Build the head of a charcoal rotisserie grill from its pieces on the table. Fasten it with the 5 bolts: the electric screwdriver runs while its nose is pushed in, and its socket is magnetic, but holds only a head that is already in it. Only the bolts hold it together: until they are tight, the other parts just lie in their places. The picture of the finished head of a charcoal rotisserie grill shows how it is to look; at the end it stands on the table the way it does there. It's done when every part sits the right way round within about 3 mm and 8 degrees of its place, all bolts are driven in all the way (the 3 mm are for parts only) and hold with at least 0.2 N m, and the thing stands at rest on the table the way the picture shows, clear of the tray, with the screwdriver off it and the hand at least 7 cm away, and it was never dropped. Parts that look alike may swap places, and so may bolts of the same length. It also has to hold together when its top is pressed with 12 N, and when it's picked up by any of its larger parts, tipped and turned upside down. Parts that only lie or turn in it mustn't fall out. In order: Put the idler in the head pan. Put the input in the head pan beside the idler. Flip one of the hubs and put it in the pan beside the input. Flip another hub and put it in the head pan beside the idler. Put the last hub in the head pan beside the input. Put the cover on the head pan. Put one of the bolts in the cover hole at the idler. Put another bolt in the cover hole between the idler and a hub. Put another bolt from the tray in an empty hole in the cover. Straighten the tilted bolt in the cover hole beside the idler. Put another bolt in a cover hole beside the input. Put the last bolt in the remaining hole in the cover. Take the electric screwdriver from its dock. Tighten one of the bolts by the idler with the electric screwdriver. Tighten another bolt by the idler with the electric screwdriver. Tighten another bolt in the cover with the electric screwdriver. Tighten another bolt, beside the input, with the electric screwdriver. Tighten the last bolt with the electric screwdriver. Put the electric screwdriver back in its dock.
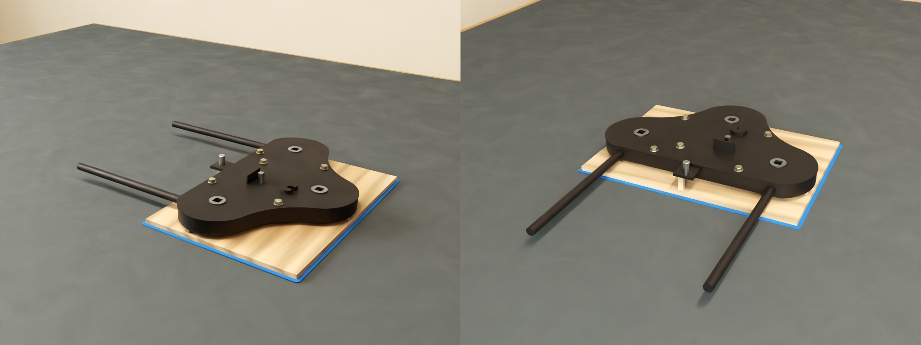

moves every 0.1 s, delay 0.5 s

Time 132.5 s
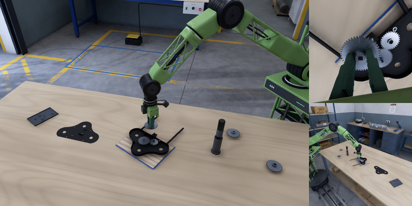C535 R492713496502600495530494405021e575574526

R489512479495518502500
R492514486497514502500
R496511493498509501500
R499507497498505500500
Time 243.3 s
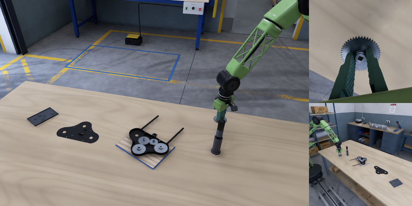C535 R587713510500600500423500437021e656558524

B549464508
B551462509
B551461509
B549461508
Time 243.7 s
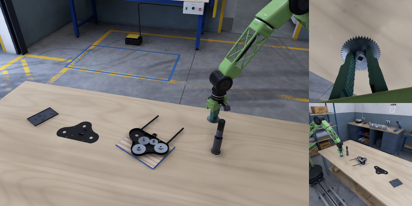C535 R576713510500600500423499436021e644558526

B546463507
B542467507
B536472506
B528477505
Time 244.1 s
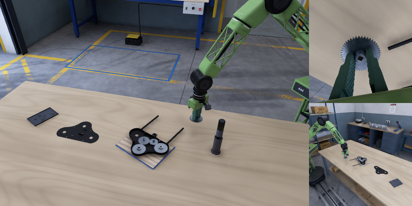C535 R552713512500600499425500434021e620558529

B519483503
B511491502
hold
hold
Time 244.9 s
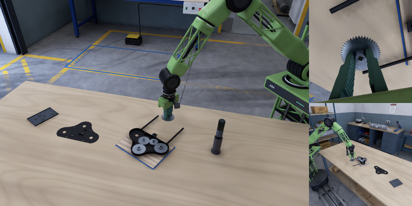C535 R517713515500600499427500431021e584558534

hold
hold
hold
hold
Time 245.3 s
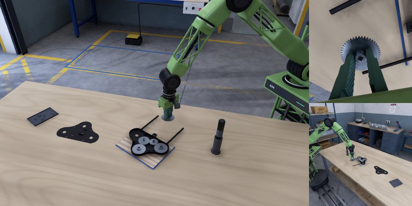C535 R517713515500600499427500431021e584558534

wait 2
R497500499500501500500
R494500497500503500500
R487500494500505501500
R480499490501508502500
R471500486501512502500
R463501483501515503500
R459500482501516504500
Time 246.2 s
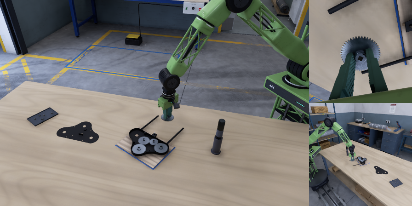C535 R516713514500600499426500433021e584558534

R458500481502517505500
R458501482503517505500
R459503482503516505500
R463507484504516506500
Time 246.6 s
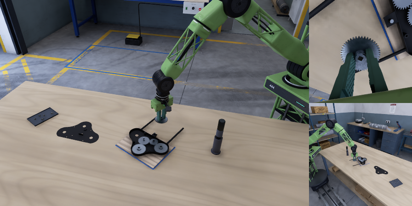C535 R506713510498600501417499444021e581562532

R469511487504516506500
R477514490504513505500
R485515494503509503500
R492512497502506502500
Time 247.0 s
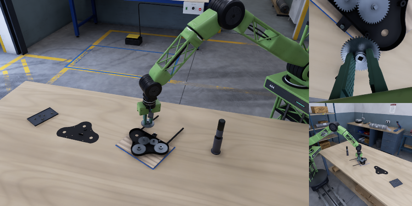C535 R485714501492599506405494470021e574577525

R497508499501504502500
R499503500
R500501500
hold
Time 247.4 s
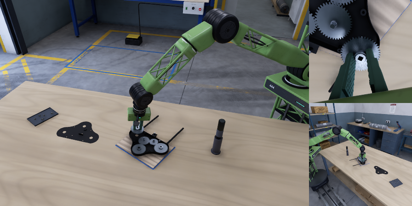C535 R475719496488598514401490489021e569589519

hold
hold
hold
hold
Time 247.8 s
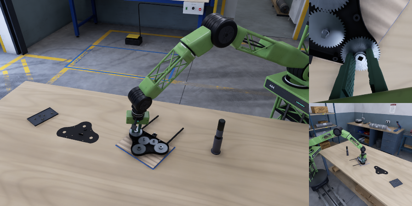C535 R474722496487598515401488492021e569591518

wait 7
R500501500
R500503501
R501506501
R501507501
R502505500
R503502499
hold
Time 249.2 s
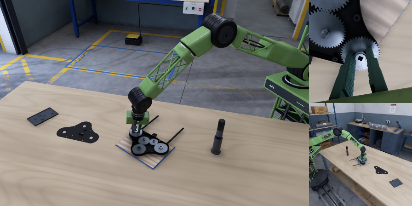C535 R474722496487598515401488492021e568591518

R502501498
R502501498
hold
R502500498
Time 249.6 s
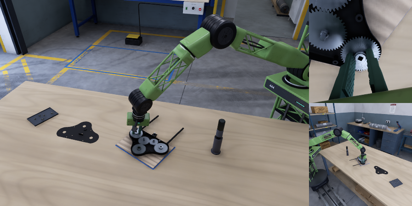C535 R475725496487598515401488492021e568592518

hold
R502500498500500499500
hold
hold
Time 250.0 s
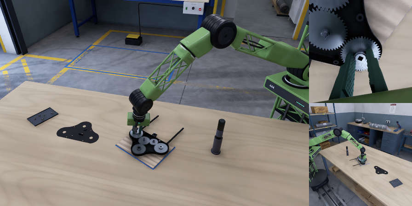C535 R475725497486598516401488492021e568592518

hold
hold
hold
hold
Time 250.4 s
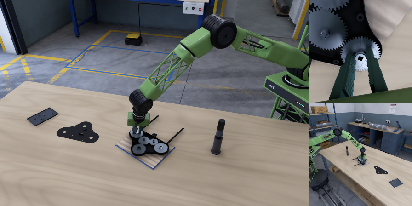C535 R475725497487598516401488492021e568592518

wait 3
R501500498
R500500499
R499499500
R499498501
R499496501
R500494501
R500494500500496500500
R499497500500490500500
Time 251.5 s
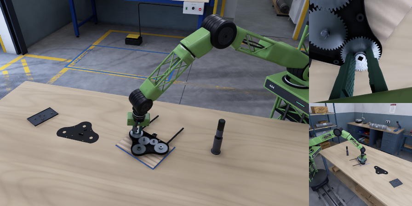C535 R475724496487598516401488492021e568592518

R499498499499481499500
R499498498499471499500
R499498498499467499500
R500499498499468498500
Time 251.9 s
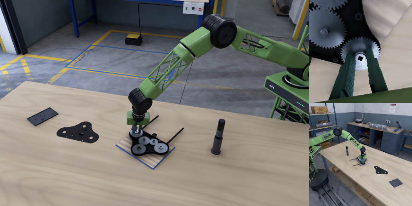C535 R474723497487598516401488492021e568591518

R500499498499469497500
R501498498499468497500
R501498498499468497500
R501498498500469497500
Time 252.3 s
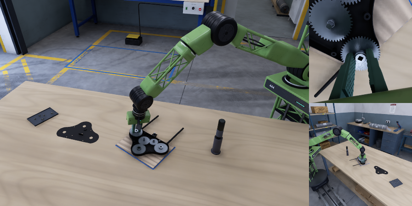C535 R474722496484598511407489464021e569589520

R501498499501468496500
R502498499501467496500
R502498500501465496500
R502498500502463495500
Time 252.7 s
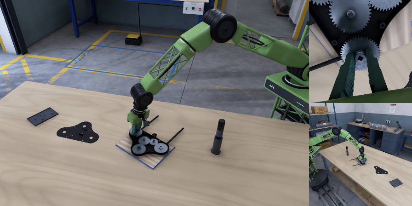C535 R474721495485599501440491421021e569587524

R501499501504461495500
R501499500504461496500
R501499501505461497500
R501500502506461498500
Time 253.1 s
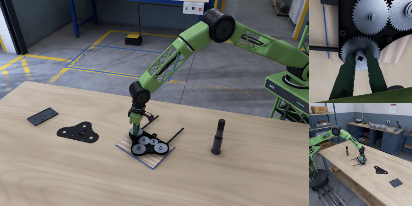C535 R474721495490599496478494403021e568588525

R500501502506461498500
R499502502507461499500
R499502502507461500500
R498501501507462501500
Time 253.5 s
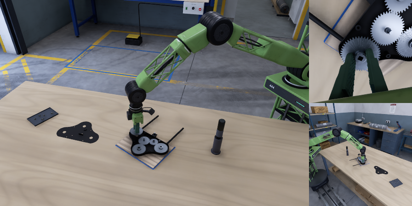C535 R474720495499600498535498406021e566591525

R498500501507463502500
R498501500506466503500
R498500501505475503500
R498500501503485502500
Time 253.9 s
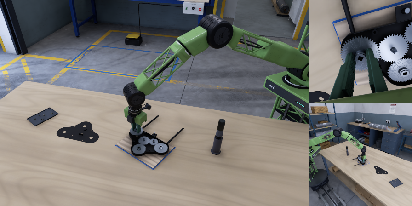C535 R474721495500600507582504443021e566594522

R499500500501493501500
hold
hold
hold
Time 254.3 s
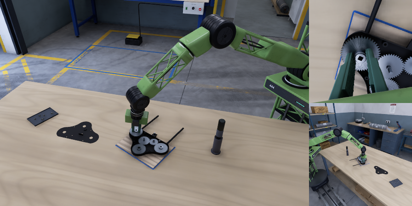C535 R474721495491598515599509497021e568592519

hold
hold
hold
hold
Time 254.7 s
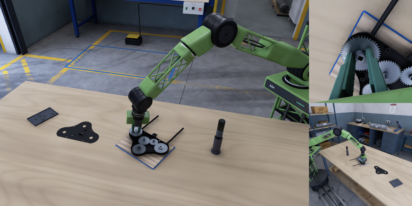C535 R473722496487598516599511511021e569590518

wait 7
R500502500
R500504500
R501506500500501500500
R501507500
R501506499500501500500
R502503499
R503500499
R502499499
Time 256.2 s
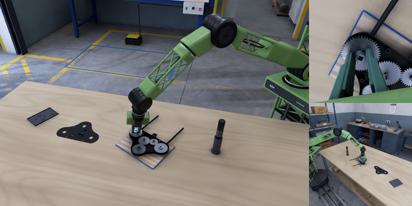C535 R473723496487598516599511511021e568591518

R501500499
R501500499
hold
hold
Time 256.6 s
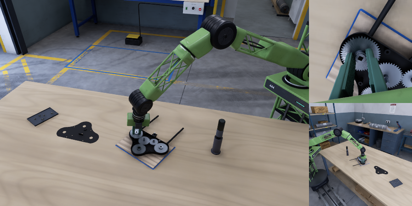C535 R474725495487598516599511510021e568592517

hold
hold
hold
hold
hold
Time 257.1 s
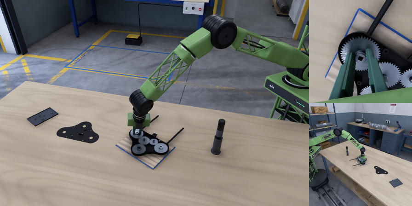C535 R475725495487598516599511510021e568592517

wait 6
R500500500500500498500
R500500500499500496500
R500501501499500493500
R501501501498501490500
R501502500498501488500
R501502500497501488500
R501502499497501491500
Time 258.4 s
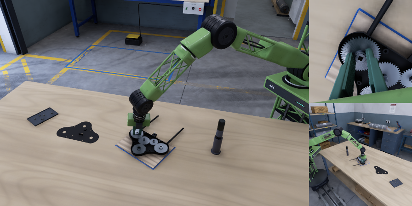C535 R475725495488598517599510510021e568592517

R500502499497500494500
R499501499498500497500
R499502499
R499501499499500501500
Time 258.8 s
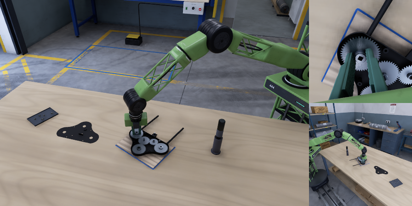C535 R475725495502599514600497509021e565599519

R499501499498500502500
R499502499498500503500
R499502499497500504500
R499502499496500504500
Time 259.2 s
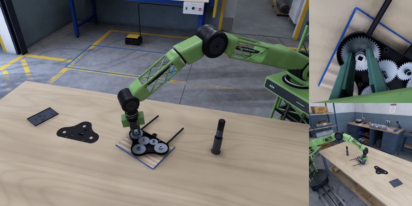C535 R475726495512599510599487508021e562605521

R499501499497500504500
R499501499497500504500
R499501499497500504500
R499501500497500503500
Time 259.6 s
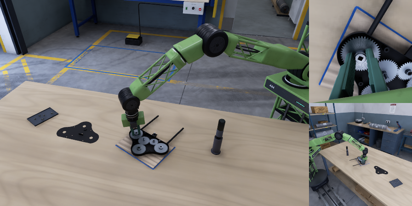C535 R475726495510599508599489509021e562603521

R499501500498500502500
R500502500
hold
hold
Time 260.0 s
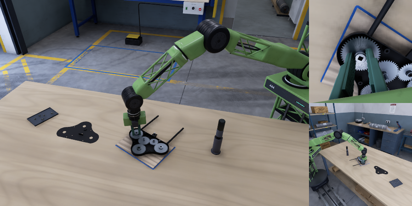C535 R475726495504600503599496509021e563598523

hold
hold
hold
hold
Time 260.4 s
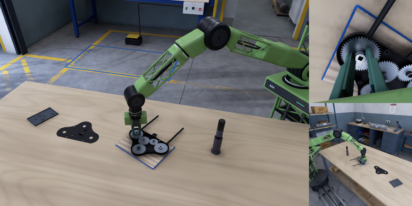C535 R475726495501600500600499509021e564596524

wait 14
R500502500500500501515
R500502500500500501508
hold
hold
hold
R500501501
R500499501
